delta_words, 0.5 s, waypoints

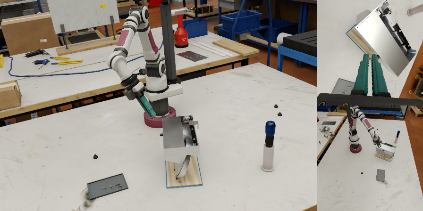R -85 584 1092, 44 89 -10, 62 -38 -69, 6. Camera 818, -4 45 89, 99 10 0

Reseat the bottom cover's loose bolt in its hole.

R right 48 up 4 away 11 tipnear 3 ccw 17 tipleft 12 close 6
